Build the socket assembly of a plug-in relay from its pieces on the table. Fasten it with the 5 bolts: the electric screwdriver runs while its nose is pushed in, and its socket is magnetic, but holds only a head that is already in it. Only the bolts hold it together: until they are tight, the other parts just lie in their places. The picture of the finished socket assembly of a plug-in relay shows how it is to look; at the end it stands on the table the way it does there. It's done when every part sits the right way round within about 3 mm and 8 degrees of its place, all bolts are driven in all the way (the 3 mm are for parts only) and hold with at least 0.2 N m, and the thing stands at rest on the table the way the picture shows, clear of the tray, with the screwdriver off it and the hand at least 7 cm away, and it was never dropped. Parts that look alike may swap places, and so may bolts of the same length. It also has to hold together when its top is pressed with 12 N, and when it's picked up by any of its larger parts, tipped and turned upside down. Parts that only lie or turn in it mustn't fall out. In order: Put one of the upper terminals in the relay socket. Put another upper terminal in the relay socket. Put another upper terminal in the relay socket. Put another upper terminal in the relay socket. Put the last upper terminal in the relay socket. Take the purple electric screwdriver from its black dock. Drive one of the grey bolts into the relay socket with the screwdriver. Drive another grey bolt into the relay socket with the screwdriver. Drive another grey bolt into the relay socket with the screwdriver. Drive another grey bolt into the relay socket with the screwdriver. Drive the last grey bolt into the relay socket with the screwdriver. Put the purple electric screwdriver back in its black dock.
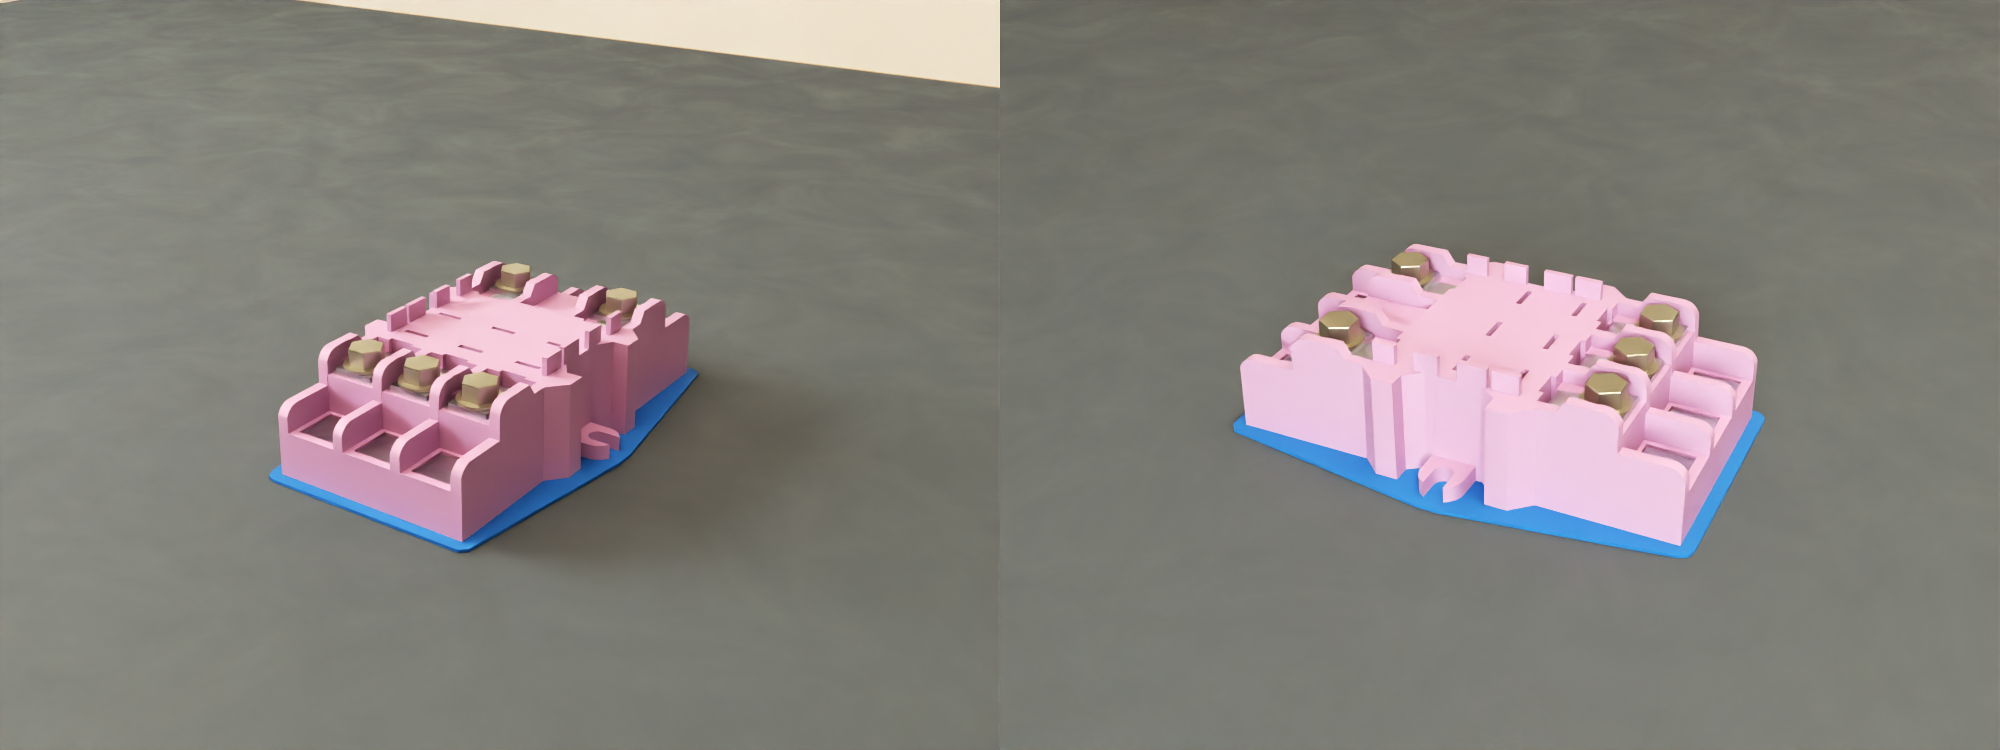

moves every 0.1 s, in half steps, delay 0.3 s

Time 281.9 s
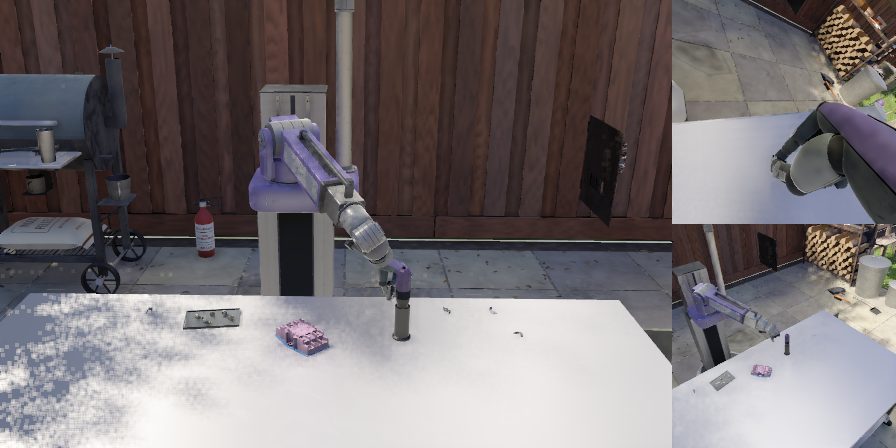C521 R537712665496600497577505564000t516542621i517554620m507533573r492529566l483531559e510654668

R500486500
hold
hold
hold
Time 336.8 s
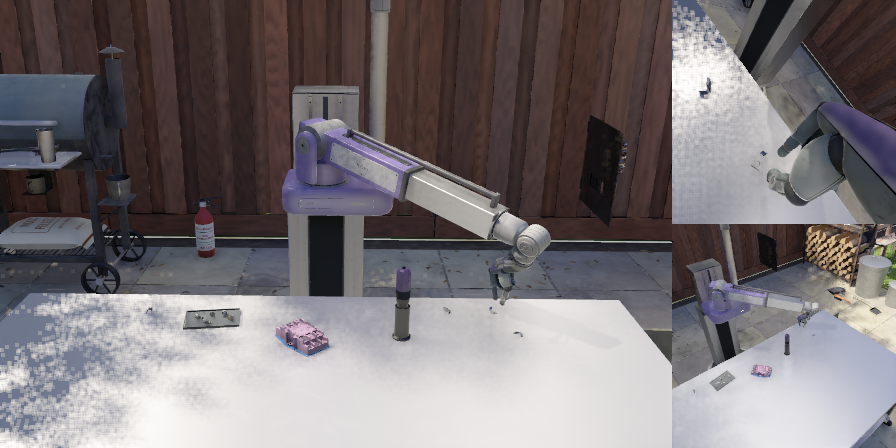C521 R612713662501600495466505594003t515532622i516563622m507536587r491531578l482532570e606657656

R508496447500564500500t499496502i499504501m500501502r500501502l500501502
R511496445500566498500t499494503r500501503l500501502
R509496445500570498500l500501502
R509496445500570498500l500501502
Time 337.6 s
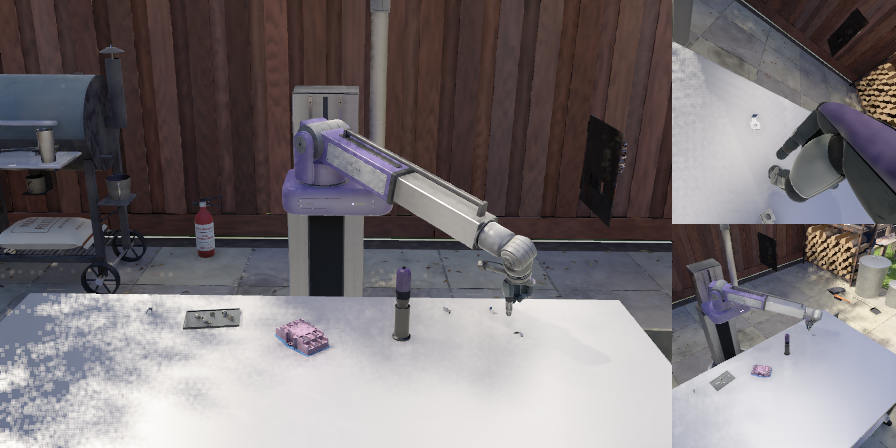C521 R616713644498600497541504591000t515535622i516560622m507536586r491532578l482532569e593656638

R505502458498554498500
R503506470498540498500
R502508486498524498500
R501504496
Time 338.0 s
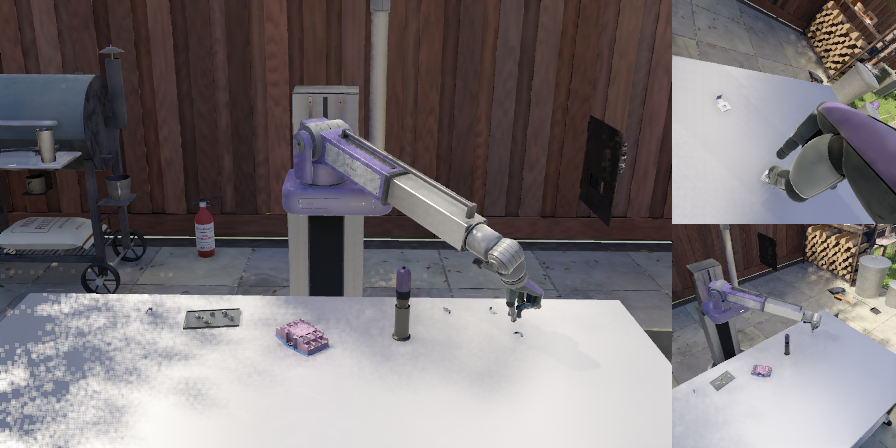C521 R618712634497600499578503563000t515535622i516560622m507536586r491532579l482532570e585656634

hold
hold
hold
hold
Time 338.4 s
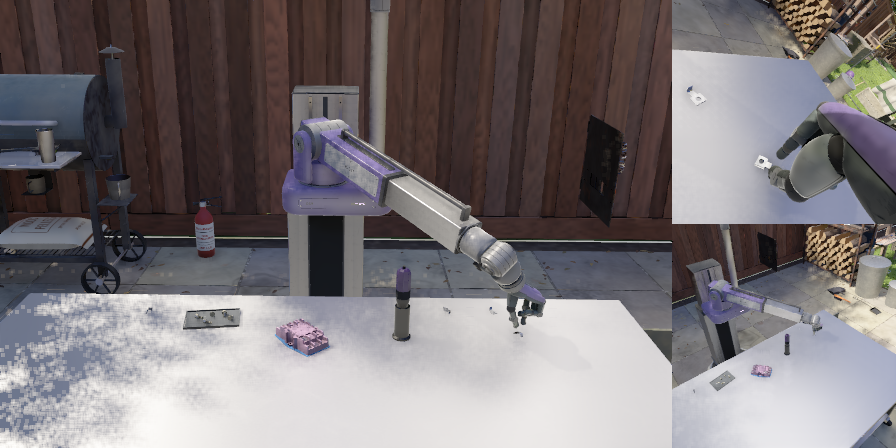C521 R618714630498600499588502547000t515535622i516560622m507536586r491532579l482532570e582658634

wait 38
R498500502
R495508505
R490516513500498500500
R490520513
R493520509
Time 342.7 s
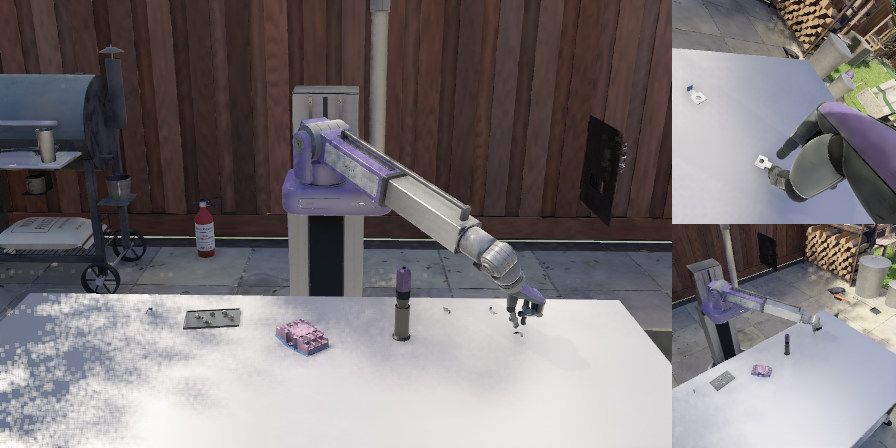C521 R618714630498600499588502547000t515535622i516560622m507536586r491532579l482532570e582658634

R497516504
R498512502
R500508500
R500506502
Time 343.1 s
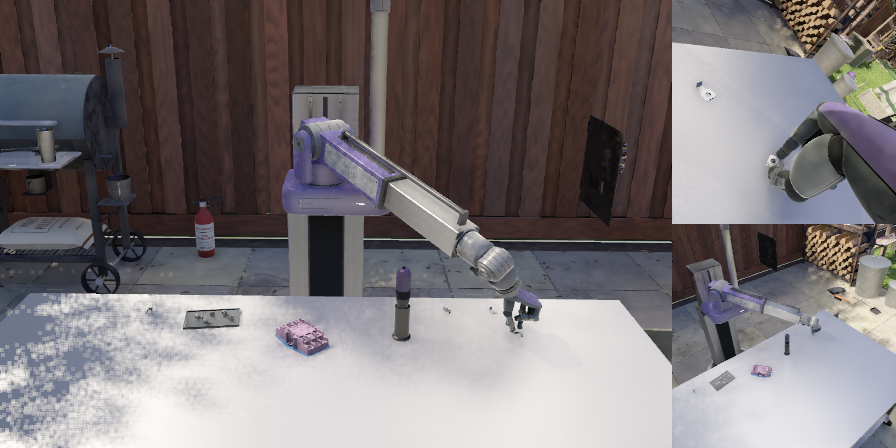C521 R617718631498600499588502548000t515535622i516560622m507536586r491532579l482532570e581661635

R502502502
R503502505i500501500
R507502505
R507500505i500502500
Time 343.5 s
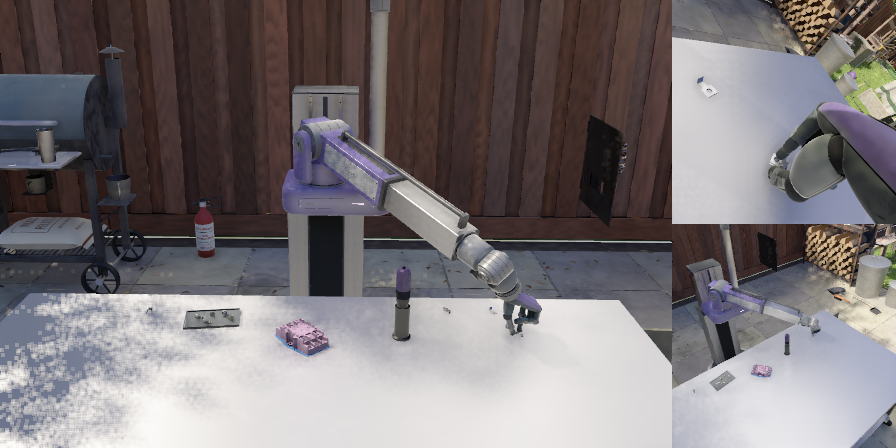C521 R617720632498600499588502548000t515535622i516559622m507536586r491532579l482532570e581663635

R507498505
R507498505
R507498505
R507498505
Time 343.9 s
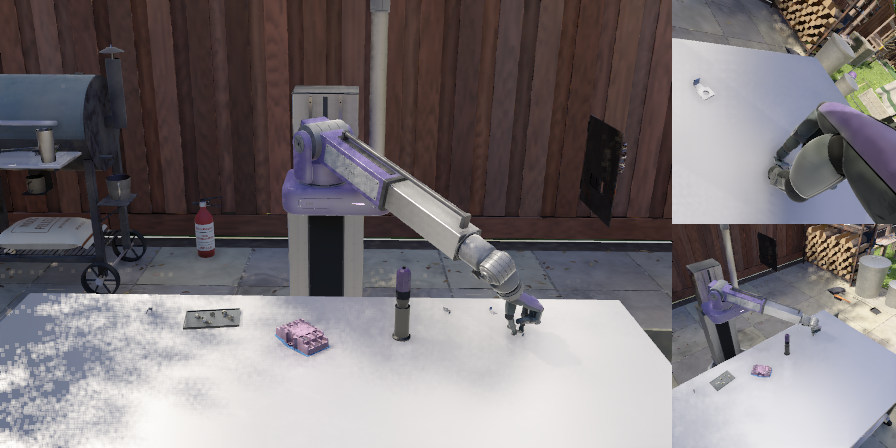C521 R619720632498600499588503548000t515535622i516560622m507536586r491532579l482532570e582663636

R507496507t500501500i500499500
R507494507
R507492507
R507492505
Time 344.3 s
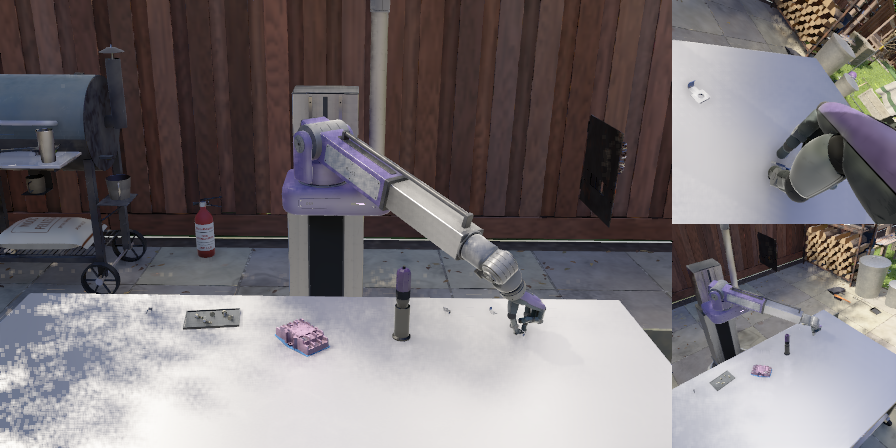C521 R620720633498600499588503548000t515535622i516561622m507536586r491532579l482532570e584663637

R507492505
R507490505
R507486507
R505484507
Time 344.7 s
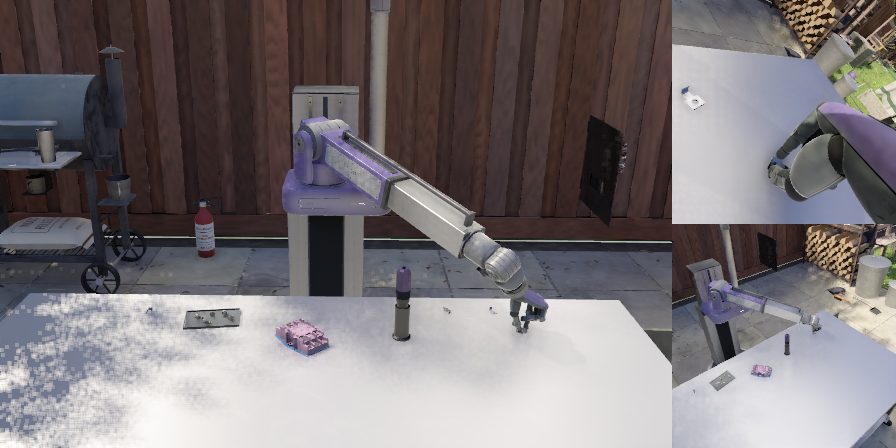C521 R622719634498600499588503548000t515535622i516560622m507536586r491532579l482532570e585663638

R501484504
R500486502500504500500i499507501
R498486500500516500500t500504498i499503500m500500499r500499498l500500499
R496486499500530500500t501507497i500499500m500498496r500499496l501499497
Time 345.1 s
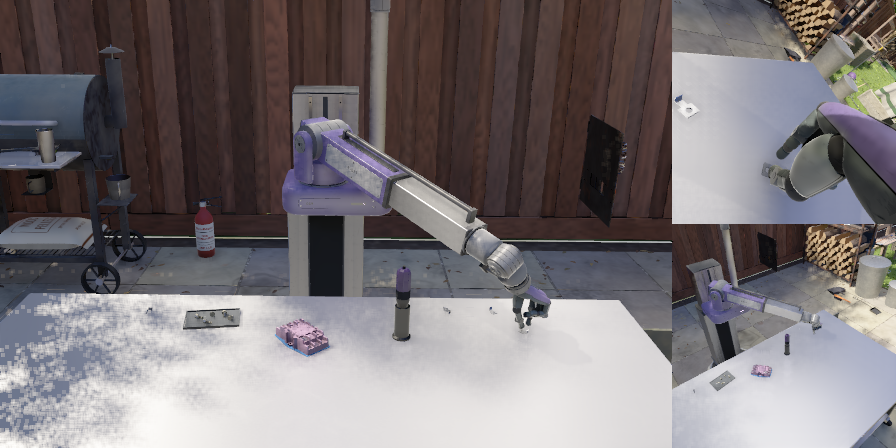C521 R624717635498600499588503548000t515535622i516560622m507536586r491532579l482532570e587661639

R492488499500544500500t501509497i501493499l502499496
R492490499498554500500t501504498i501495499m500498496r500499496l502499496
R492494499498560502500t500502499m500498496r500499496l502499496
R492496499500562502500t499491503i499504501m500501503r500501503l499500502
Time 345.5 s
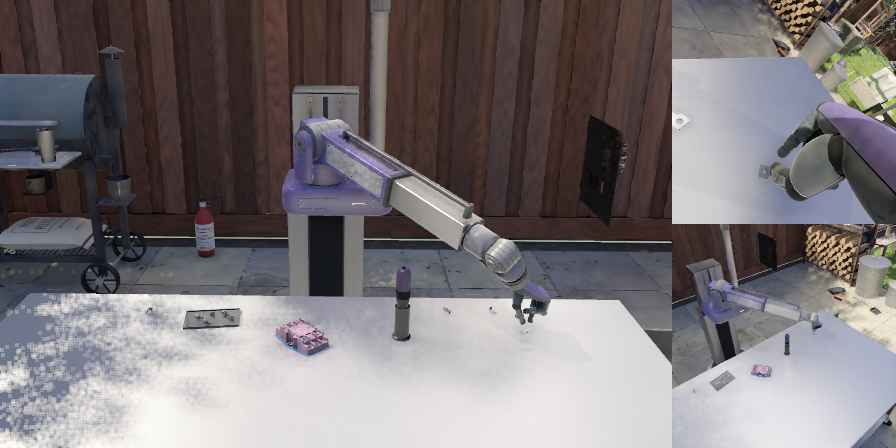C521 R623715635497600499594503535000t516540620i516562622m507535584r491531577l482532568e585659641

R492496499500562502500t499489503i499506501m500501503r500501503l499501503
R492496499498562500500l499502505
R492496499498564500500m500501502r500500501l500502504
R490496498498562502500l500501503
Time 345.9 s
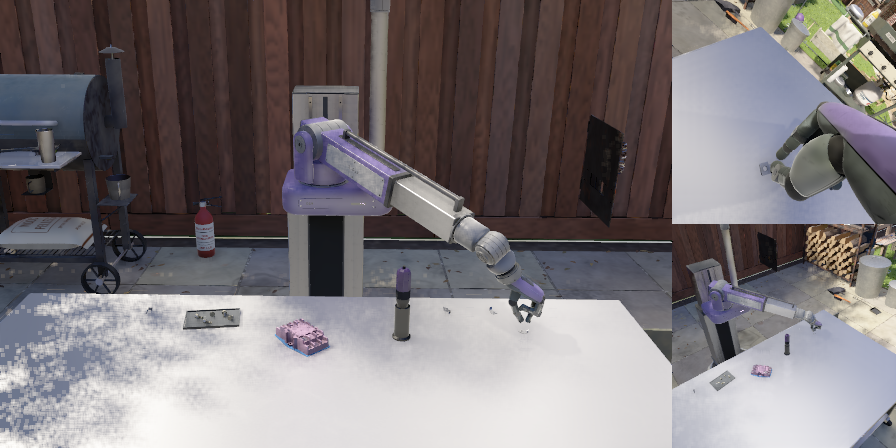C521 R622714634496600501600504494000t516538621i516560622m507535584r492531576l483531566e581657650

R492496499500560502500
R494496499500556502500
R494498499500544500500
R496498499498532502500
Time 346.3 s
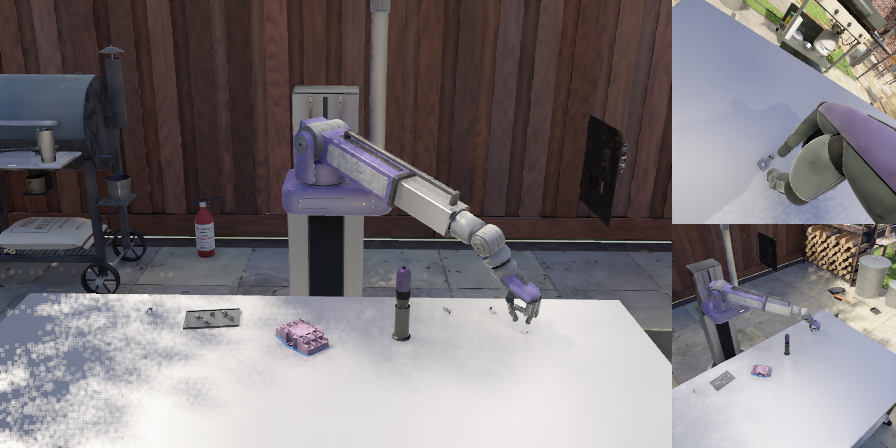C521 R620713634496600502588505453004t515531622i516564622m507536586r492531578l482532570e579656660

R498498500498518502500
hold
R498498502
hold
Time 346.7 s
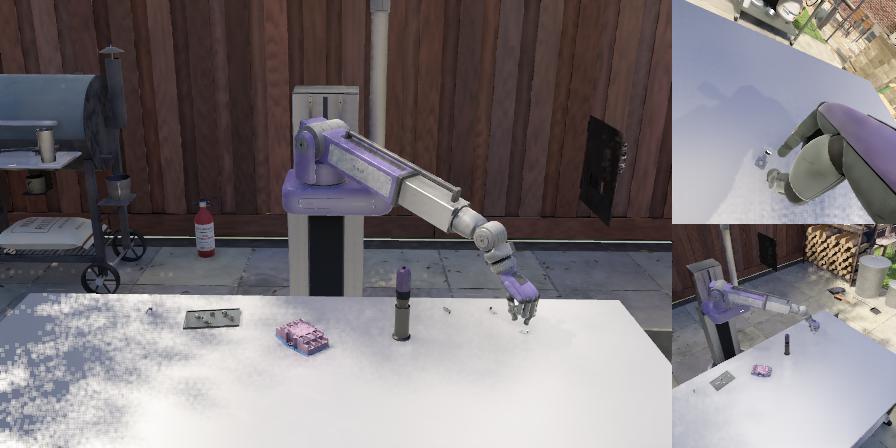C521 R620713634496600504571505430004t515531622i516564622m507536586r492531578l482532570e581656666

hold
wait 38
R501504504
R509514509
R511520510500502500500
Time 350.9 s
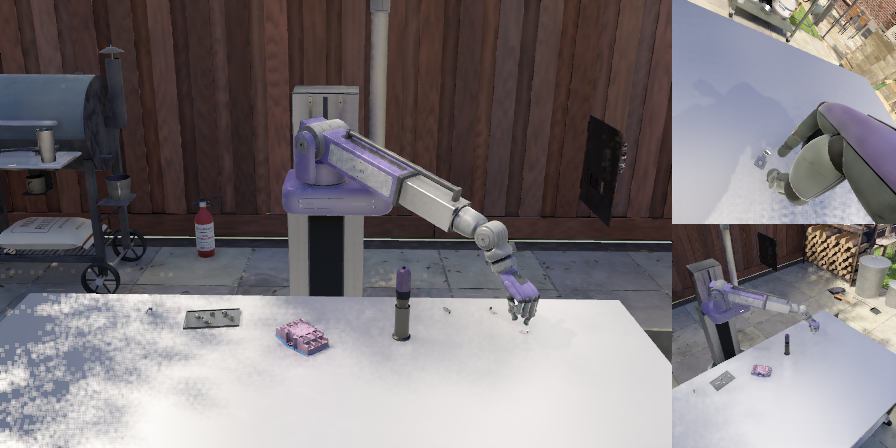C521 R620713634496600503570505429004t515531622i516564622m507536586r492531578l482532570e582656667

R505516507
R498510502
R496506501
R498506500
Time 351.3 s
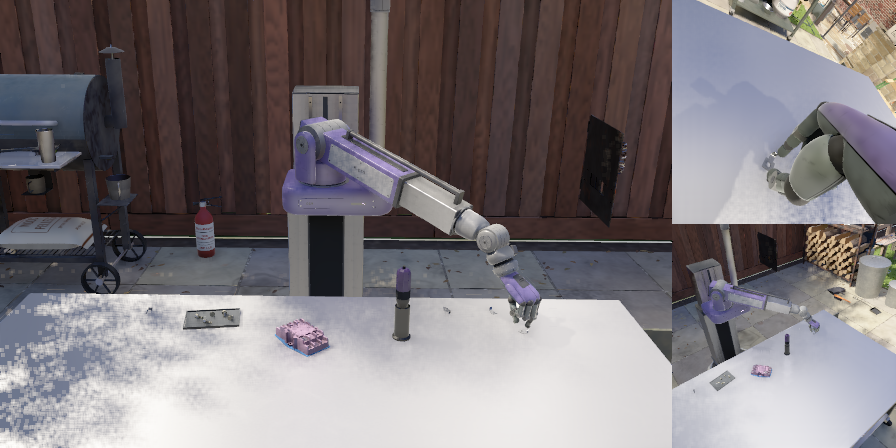C521 R621716635496600503570505428004t515531622i516564622m507536586r492531578l482532570e584658668

R500506500
R502506498i500498500
R503504496
R505504497i500499500
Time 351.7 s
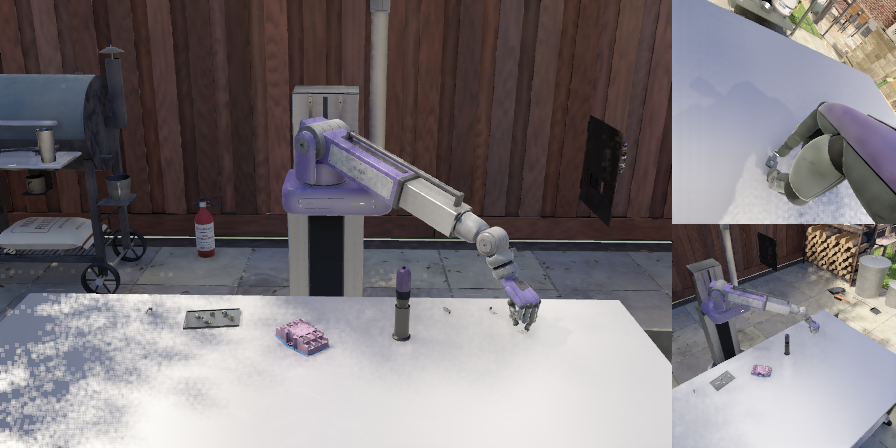C521 R621718635496600503569505428004t515531622i516564622m507536586r492531578l482532570e584660668

R505502497i500501500
R505502497
R503502496
R505502497
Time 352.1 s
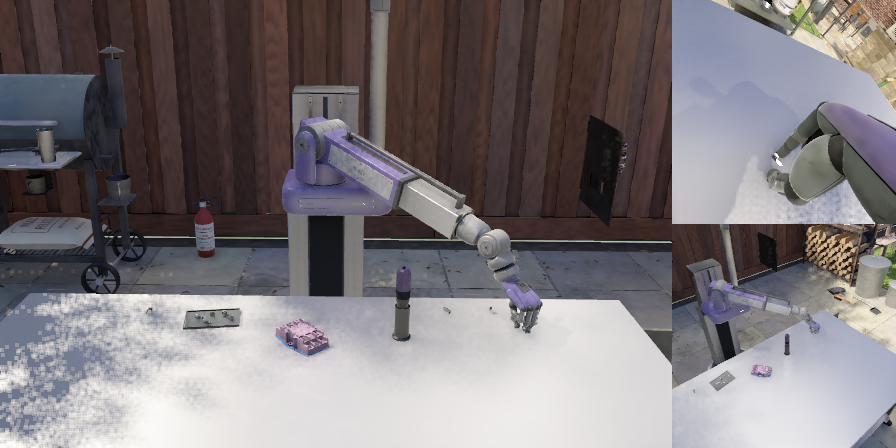C521 R622719634496600503569505428003t515531622i516563622m507536586r492531578l482532570e584661667

R505500495
R505496497
R501492496
R500490498
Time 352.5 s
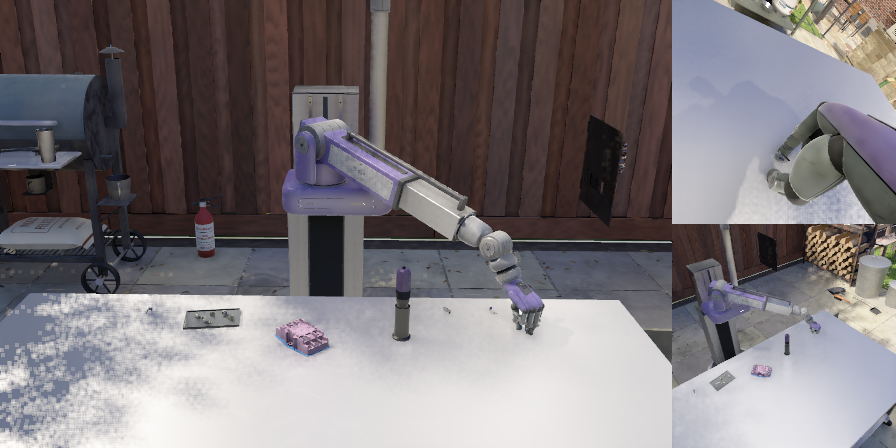C521 R623720633496600503569505428004t515531622i516564622m507536586r492531578l482532570e586662666

R498490498
R500492498t500504500i500502501
Ri500501500
R500498498t500505500i500497500
